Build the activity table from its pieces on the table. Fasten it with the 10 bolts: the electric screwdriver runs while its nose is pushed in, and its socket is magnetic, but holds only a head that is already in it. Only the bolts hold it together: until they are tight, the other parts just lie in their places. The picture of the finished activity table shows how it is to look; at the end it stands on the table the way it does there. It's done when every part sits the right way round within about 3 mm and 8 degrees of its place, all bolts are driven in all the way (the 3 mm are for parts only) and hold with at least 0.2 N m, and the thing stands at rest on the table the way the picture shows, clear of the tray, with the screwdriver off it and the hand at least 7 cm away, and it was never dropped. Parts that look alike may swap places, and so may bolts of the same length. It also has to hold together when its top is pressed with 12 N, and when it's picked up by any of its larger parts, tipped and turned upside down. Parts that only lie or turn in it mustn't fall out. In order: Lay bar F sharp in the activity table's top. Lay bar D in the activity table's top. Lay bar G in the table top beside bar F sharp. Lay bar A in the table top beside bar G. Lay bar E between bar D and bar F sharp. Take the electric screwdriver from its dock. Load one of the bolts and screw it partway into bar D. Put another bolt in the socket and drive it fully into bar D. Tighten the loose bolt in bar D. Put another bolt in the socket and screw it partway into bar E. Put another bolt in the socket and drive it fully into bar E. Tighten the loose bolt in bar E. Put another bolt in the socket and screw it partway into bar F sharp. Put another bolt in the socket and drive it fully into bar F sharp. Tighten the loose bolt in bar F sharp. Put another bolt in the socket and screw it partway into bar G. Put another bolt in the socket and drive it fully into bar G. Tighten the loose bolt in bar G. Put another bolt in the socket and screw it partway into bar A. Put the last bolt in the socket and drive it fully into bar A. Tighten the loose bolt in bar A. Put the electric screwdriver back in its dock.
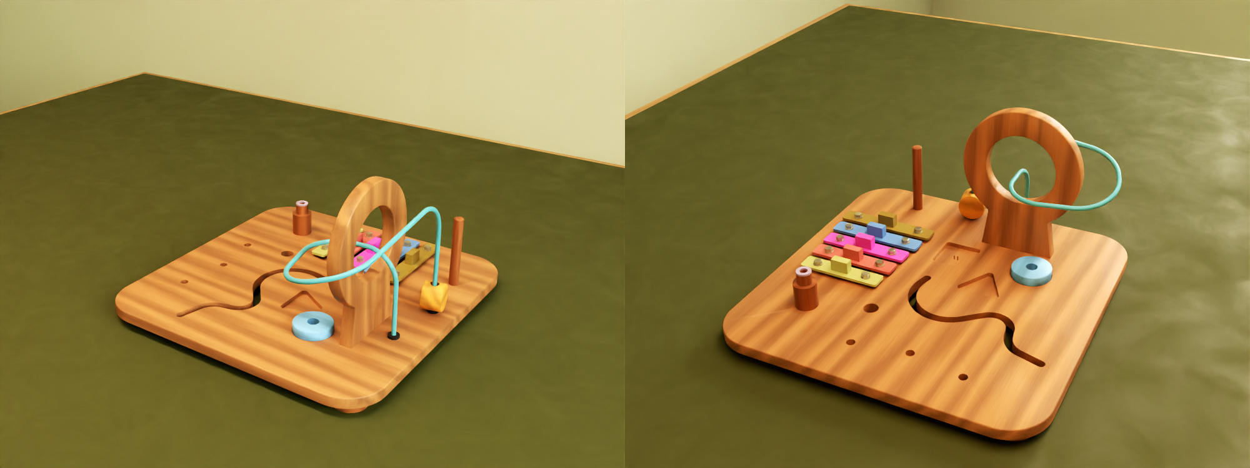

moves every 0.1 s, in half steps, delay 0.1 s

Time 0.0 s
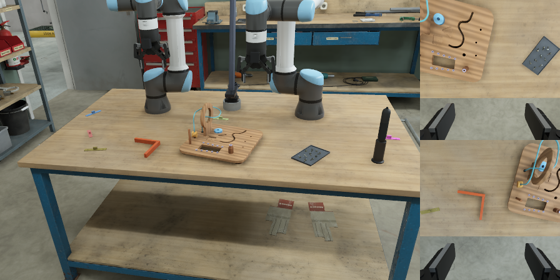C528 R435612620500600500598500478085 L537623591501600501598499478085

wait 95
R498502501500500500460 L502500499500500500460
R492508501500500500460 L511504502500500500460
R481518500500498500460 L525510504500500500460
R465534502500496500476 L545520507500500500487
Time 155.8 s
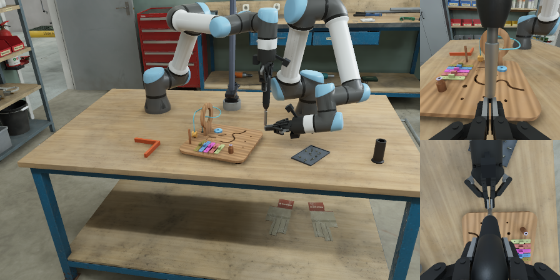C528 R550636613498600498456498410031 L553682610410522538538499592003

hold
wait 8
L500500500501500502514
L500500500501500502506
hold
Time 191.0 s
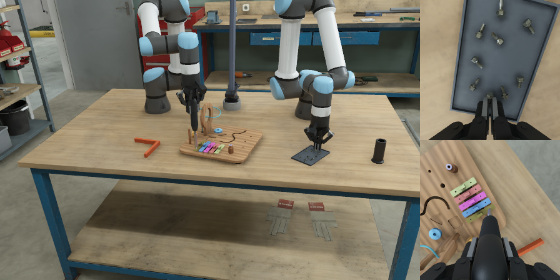C528 R473652602499600501418500443031 L605701596500600501418500557003

hold
hold
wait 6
R502502499
R504502499
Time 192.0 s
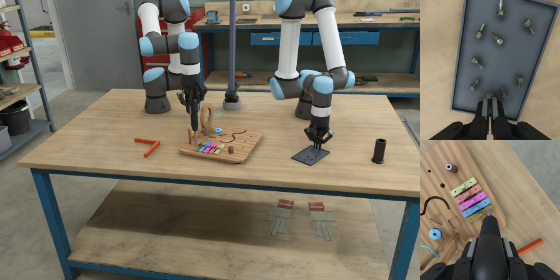C528 R474653602499600501418500443031 L605701596500600501418500557003

R503502497
hold
R499502498
R500502500
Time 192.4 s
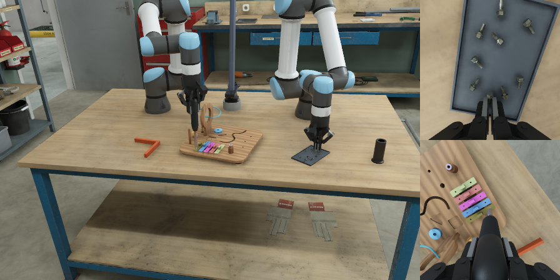C528 R474652601499600502418500443031 L605701596500600501418500557003

R500502500
R501502502
hold
R500502500
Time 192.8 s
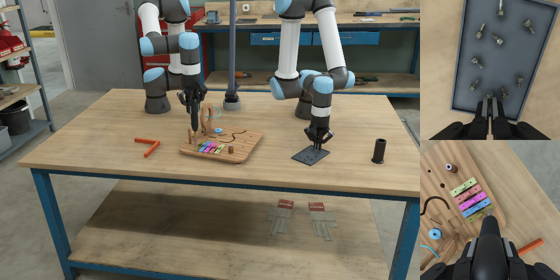C528 R474653602499600502418500443031 L605701596500600501418500557003

hold
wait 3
R500502500
R498502501
hold
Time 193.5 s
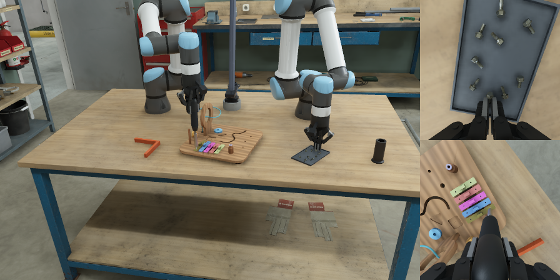C528 R474653602499600501418500443031 L605701596500600501418500557003

R496502499
hold
hold
hold
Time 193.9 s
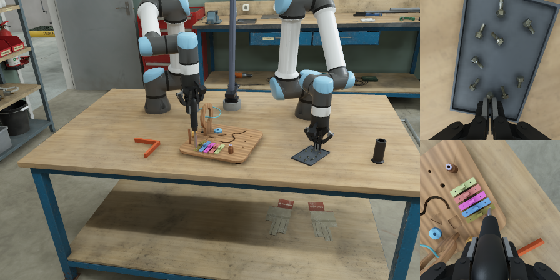C528 R473653602500600501418501443031 L605701596500600501418500557003

R500502500
R502502499
R504502499
hold
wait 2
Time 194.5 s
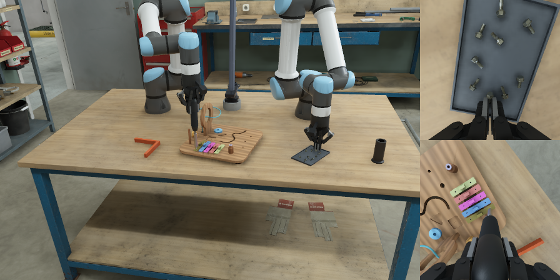C528 R474653602499600502418500443031 L605701596500600501418500557003

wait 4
R500498500
R501496502
hold
R500494500
R499490498
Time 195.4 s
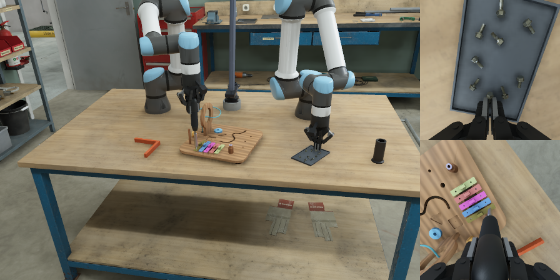C528 R474652602499600502418500443031 L605701596500600501418500557003

R499488498
R500490500
hold
hold
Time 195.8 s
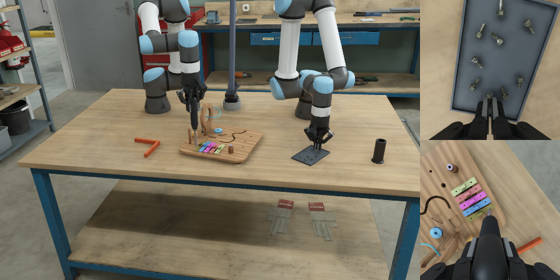C528 R473651602499600501418500443031 L605701596500600501418500557003

hold
hold
hold
hold
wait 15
